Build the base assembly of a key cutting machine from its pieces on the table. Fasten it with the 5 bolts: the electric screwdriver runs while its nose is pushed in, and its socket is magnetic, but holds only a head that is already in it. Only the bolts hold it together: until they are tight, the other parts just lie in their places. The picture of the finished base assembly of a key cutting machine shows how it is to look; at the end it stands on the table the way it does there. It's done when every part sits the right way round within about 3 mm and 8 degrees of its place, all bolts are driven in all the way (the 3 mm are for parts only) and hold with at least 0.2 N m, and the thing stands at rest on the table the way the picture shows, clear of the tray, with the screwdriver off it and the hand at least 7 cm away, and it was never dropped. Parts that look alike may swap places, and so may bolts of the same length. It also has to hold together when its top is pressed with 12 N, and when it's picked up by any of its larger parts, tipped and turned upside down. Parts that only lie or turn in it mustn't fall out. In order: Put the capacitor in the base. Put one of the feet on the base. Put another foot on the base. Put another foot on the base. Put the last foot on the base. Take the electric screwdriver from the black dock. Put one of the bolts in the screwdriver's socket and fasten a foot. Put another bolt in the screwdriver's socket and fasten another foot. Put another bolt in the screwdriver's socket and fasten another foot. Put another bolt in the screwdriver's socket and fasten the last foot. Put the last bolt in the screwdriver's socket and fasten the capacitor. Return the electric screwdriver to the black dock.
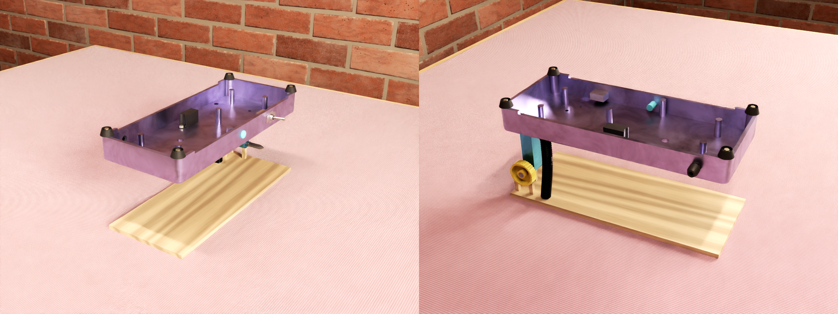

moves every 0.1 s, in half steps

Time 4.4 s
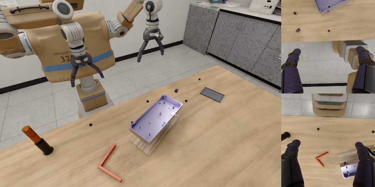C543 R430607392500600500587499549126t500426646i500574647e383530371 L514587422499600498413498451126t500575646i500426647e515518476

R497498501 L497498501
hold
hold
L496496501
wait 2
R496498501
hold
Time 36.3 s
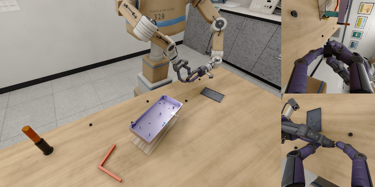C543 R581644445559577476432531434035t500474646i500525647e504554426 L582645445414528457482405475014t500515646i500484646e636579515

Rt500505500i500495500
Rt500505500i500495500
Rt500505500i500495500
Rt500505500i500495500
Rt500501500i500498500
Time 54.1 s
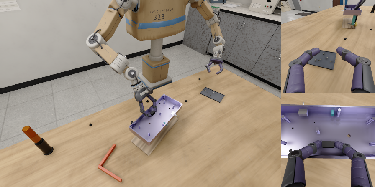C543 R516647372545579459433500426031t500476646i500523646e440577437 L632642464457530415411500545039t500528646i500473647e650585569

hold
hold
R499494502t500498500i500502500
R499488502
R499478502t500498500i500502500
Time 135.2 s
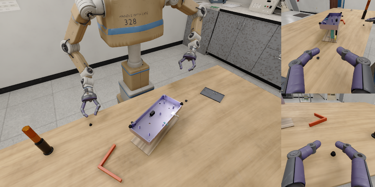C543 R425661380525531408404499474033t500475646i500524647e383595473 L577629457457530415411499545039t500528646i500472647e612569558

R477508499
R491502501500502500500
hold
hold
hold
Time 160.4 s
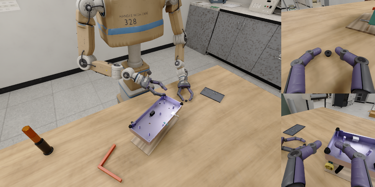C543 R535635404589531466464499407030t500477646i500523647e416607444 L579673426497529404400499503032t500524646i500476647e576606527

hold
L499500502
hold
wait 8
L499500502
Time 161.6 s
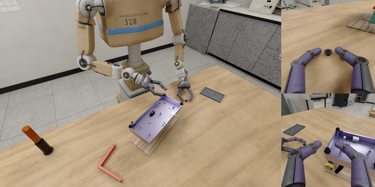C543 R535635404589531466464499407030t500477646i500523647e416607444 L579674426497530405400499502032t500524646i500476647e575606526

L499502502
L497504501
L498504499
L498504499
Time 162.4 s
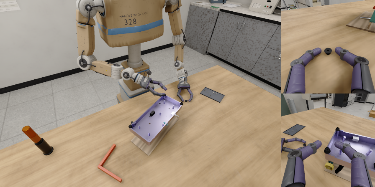C543 R535635404589531466464499407030t500477646i500523647e416607444 L579675426497530405400499502032t500524646i500476647e574606524

hold
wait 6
Lt500495500i500505500
hold
Lt500495500i500505500
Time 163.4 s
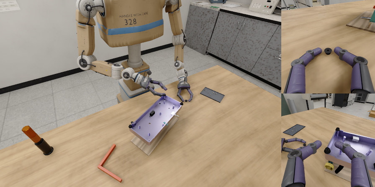C543 R535635404589531466464499407030t500477646i500523647e416607444 L579675426497530405400499502026t500521646i500479647e574606525

Lt500495500i500506500
Lt500495500i500506500
Lt500494500i500506500
Lt500494500i500506500
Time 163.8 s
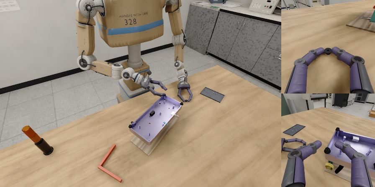C543 R535635404589531466464499407030t500477646i500523647e416607444 L579675426497530405400499502016t500516647i500484647e574606525

Lt500498499i500504499
Lt500496497i500508496
hold
Lt500493498i500509497
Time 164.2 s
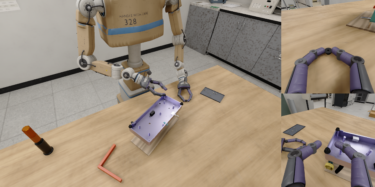C543 R535635404589531466464499407030t500477646i500523647e416607444 L579675426497530405400499502014t500516646i500485646e574606525

hold
hold
hold
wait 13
R497496503
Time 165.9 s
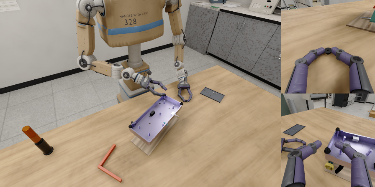C543 R535635404589531466464499407030t500477646i500523647e416607444 L579675426497530405400499502014t500515646i500485647e574606525

R494486511500498500500 L499494502t500495499i500507498
R486472523500496500500 L497490501
R476452541500492500500 L497482501501502498500t500496499i500506498
R468436555500490500500 L496472501500502494500
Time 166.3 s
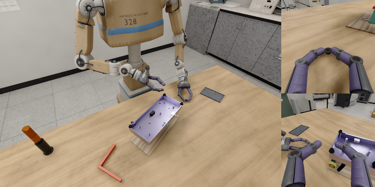C543 R532628410590531469468499405030t500477646i500523647e412606444 L579672426497530405400500503014t500515647i500485647e575606526

R463424564500490500500 L489462501495508477500i500506498
R464426566500492500500 L479456500490516461500
R473440552 L467452498486522441500t500497498
R480458536 L461448496480526424500i500505498
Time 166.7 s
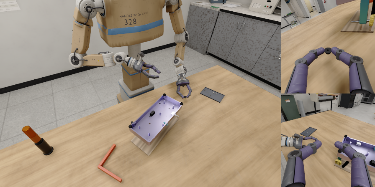C543 R525615421591532473472499404030t500477646i500523647e403604447 L574663425495524403406533513014t500515647i500485647e579605530

R490478518 L457450497478526417500
L459452497478524417500
L455454496477520415500
L456452494473518414500e500498479
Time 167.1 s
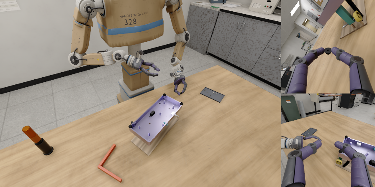C543 R525614423591532473472499404030t500477646i500523647e402604448 L564653425490513401445582516014t500515646i500485647e581604529

L453450495472516411500
L455450496472514411500
L455450496470510410500
L455450496468506412500
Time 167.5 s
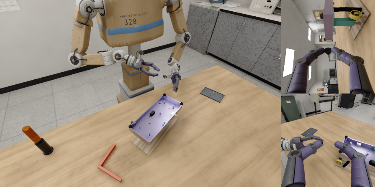C543 R525614423591531473472499404030t500477646i500523647e402604448 L554644424485500401506600499014t500515646i500485647e581604525

L457452497467504414500
L459452497468502416500
L457452497466498416500e490498467
L457452497464494415500
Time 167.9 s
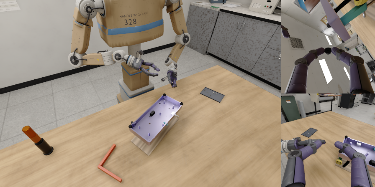C543 R525614423591532473472499404030t500477646i500523647e402604448 L545635423481487403562575478014t500515646i500485647e579604520

L453450495463490412500
L455452496462488416500
L458454495463488421500e479502481
L465460497469488433500
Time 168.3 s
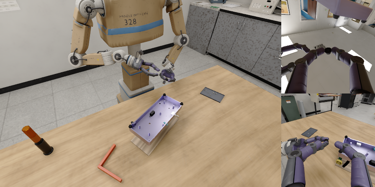C543 R525614423591531473472499404030t500477646i500523647e402604448 L536626422477474406593522471014t500515646i500485647e575604514

L475470500476490450500
L483478501483492467500
L491488501491496482500
hold
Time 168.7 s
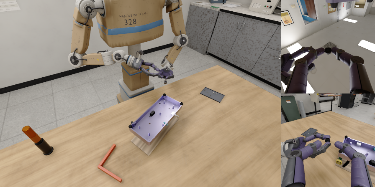C543 R525614423591531473472499404030t500477646i500523647e402604448 L533623421476469408597499475014t500515646i500485647e574604512

hold
L499498502
hold
Lt500497499
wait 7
R506500502
R513502500
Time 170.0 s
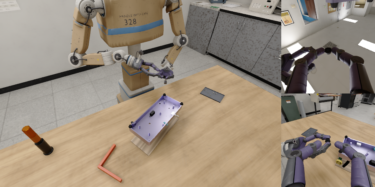C543 R525614423591531473472499404030t500477646i500523647e402604448 L533623421476469408597500475014t500515646i500485647e573604512

R525508495
R534516492
R536518493
R531516495
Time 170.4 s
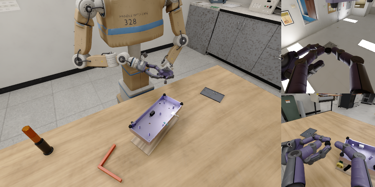C543 R531617421591531473472499404030t500477646i500523647e408606447 L533623421476469408597500475014t500515646i500485647e573604512

R520510496
R513506498
hold
hold
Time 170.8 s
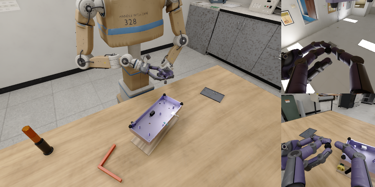C543 R535619420591531473472499404030t500477646i500523647e412607447 L533623421476469408597500475014t500515646i500485647e573604512

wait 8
R499498502
R501502503
R501504503
R501502503
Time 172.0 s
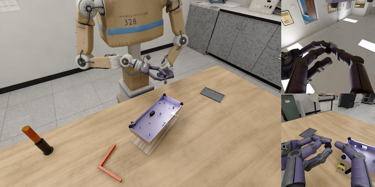C543 R535620420591531473472499404030t500477646i500523647e412607447 L533623421476469408597500475014t500515646i500485647e573604512

hold
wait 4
Rt500504500i500495500
hold
Rt500504500i500495500
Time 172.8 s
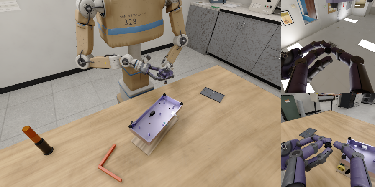C543 R535620420591531473472499404023t500480646i500519647e412607447 L533623421476469408597500475014t500515646i500485647e573604512

Rt500504500i500495500
Rt500504500i500495500
Rt500504500i500495500
Rt500504500i500495500
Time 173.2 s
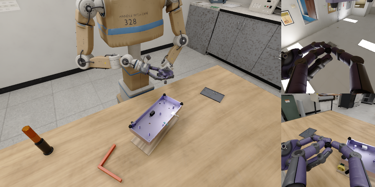C543 R535620420591531473472499404014t500484646i500514647e412607447 L533623421476469408597500475014t500515646i500485647e573604512

R499498502t500504500i500495500
Rt500502500i500499500
Rt500502499i500495498
hold
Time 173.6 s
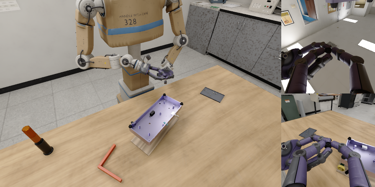C543 R535620420591531473472499404011t500486646i500513647e412607447 L533623421476469408597500475014t500515646i500485647e573604512

Rt500503499i500493498
Ri500494498
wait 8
Lt500499500i500502500
Lt500501500i500499500
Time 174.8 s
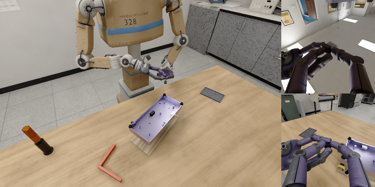C543 R535620420591531473472499404011t500486646i500513647e412607447 L533623421476469408597500475015t500516646i500484647e573604512

Ri500495498 Lt500503500i500497500
Lt500504500i500496500
hold
Li500498500
hold
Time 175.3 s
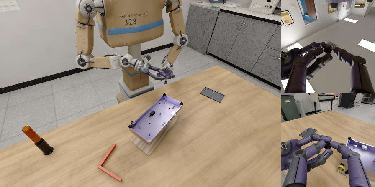C543 R535620420591532473472499404010t500486646i500512647e412607447 L533623421476469408597500475024t500521646i500480647e573604512

Lt500502500i500498500
hold
Rt500504499
Li500500499
Lt500502499i500498499
L501500504e499504510
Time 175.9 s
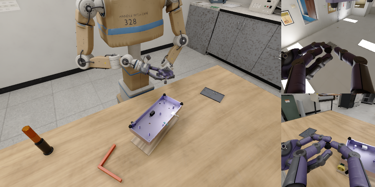C543 R535620420591531473472499404010t500486646i500512647e412607447 L533623421476469408597500475027t500522646i500479646e573604512

L501504509t500503500i500497500
L503512518t500503500i500496500
L506520527t500503500
L509524537t500502500e488512532
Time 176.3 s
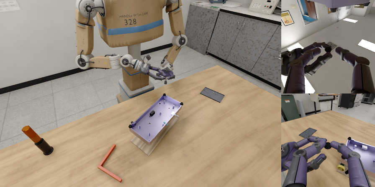C543 R535620420591532473472499404010t500486646i500512647e412607447 L534626425476469408597500475034t500526646i500475646e572605515

L509526543
L509522539
L507514525e490506524
Ri500496499 L502506513
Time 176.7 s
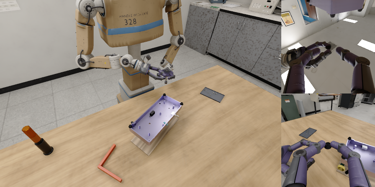C543 R535620420591532473472499404010t500486646i500512647e412607447 L536631432476469408597500475036t500526646i500474646e570607522

L500500506
hold
Ri500495498
hold
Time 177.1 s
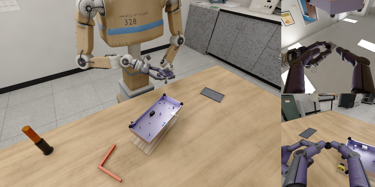C543 R535620420591532473472499404010t500486646i500513647e412607447 L536631432476469408597500475036t500526646i500474646e570607523

hold
hold
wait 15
R497498495i500496499 L501498503501502503500
R495500484498504499500t500502499 L504496506503504509500
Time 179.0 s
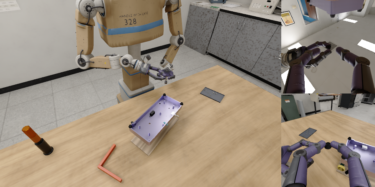C543 R535620420591532473472499404010t500486646i500513647e412607447 L536631432476469408597500474036t500526646i500474646e570607523

R488502465498508499500i500497499e495496488 L510496509512508523500
R481506441501514498500 L520496517521516540500
R478508419501520498500 L529498522531520554500t500501500i500499500
R473510407501524498500t500502499 L534496524535522566500
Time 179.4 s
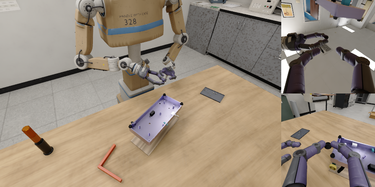C543 R532622407589531465463499407011t500486646i500513647e411606445 L540631435474476406590529468036t500526646i500474646e579605527

R471510402499524497500 L536496526538524571500
R471510402499524497500 L536496526538522571500
R471510396499524497500e508494475 L538496527541518574500
R472510398499522497500 L538494527542516577500
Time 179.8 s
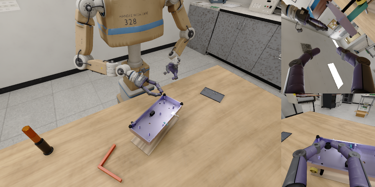C543 R526624386582529451449500414011t500486646i500513647e412605441 L548630440469489405557577472037t500527646i500473646e591598535

R471510396498518499500 L537494529544514579500e551458531
R470508398500514500500 L536496526544512577500
R468508397500512500500i500497499 L534498526543508575500
R467508395 L534496526544506573500
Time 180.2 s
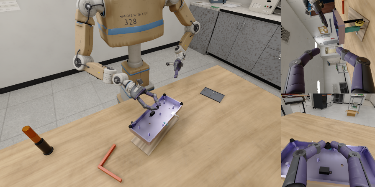C543 R520627363577528442440500420011t500486646i500513647e414603434 L556629445465501406505600499037t500527646i500473646e601590542

R468508397498506499500 L535496528545502575500
R469508400500506500500 L535496528547500576500
R469510400500506500500 L537496529550498579500t500501500i500499500
R473512409501506498500 L536496526547494574500
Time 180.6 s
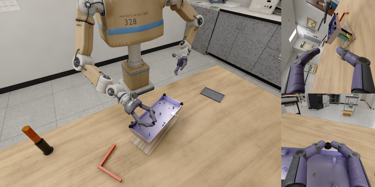C543 R513629341574527439437500423011t500486646i500513647e419598424 L564629450461513409453582532038t500527646i500473646e607581549

R477518427 L536496526548492572500e526454517
R484524453500504500500 L534496526549490570500
R490526474 L534496524547486568500
R494520492 L531496522545486563500
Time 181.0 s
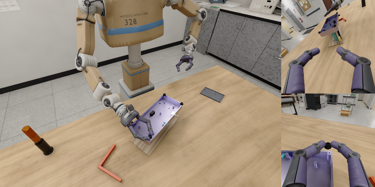C543 R510634330573527437435501424011t500486646i500513647e425594418 L572629455458524412419535548039t500528646i500473646e612571553

R494512498 L527496519539486555500
L517496514526490538500
L508498509514494521500
hold
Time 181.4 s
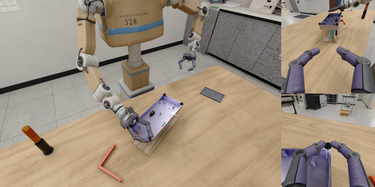C543 R509636329573527437435500424011t500486646i500513647e427594418 L577629458457530415411500545039t500528646i500473646e613566555

hold
hold
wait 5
Rt500501500
hold
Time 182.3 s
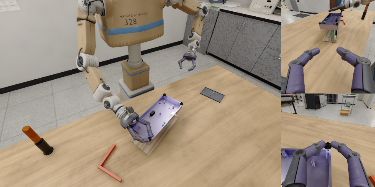C543 R509636329573527437435500424011t500486646i500513647e427594418 L577630458457530415411499545039t500528646i500473646e614566555

hold
hold
Rt500502499
hold
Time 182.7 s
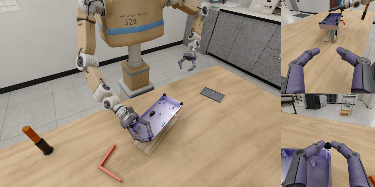C543 R509636329573527437435500424011t500486646i500513647e427594418 L577630458457530415411499545039t500528646i500473646e614566555

hold
R499500502
R499504502
R497510501
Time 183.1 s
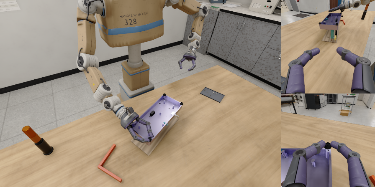C543 R510637329573527437435500424011t500486646i500513647e427594418 L577630458457530415411499545039t500528646i500473646e614566555

R497514501
R497510501
R497506501
R497504501
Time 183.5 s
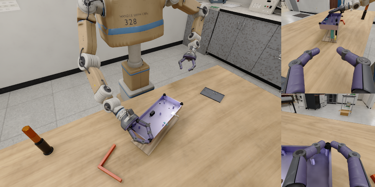C543 R509640329573527437435500424011t500486646i500513647e429594417 L577630458457530415411499545039t500528646i500473646e614566555

hold
R497500501
hold
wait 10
R497496503
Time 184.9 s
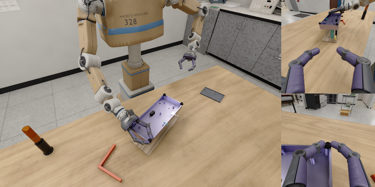C543 R510640329573527437435500424011t500486646i500513647e430593417 L577630458457530415411499545039t500528646i500473646e614566555

hold
R495496503
hold
hold
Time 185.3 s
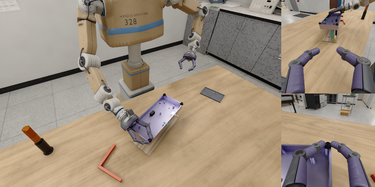C543 R509640329573527437435500424011t500486646i500513647e429594417 L577630458457530415411499545039t500528646i500473646e614566555

hold
R497498501
R497500501
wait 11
Ri500498500
Rt500501500i500499500
Rt500499500i500501500
Rt500496500i500503500
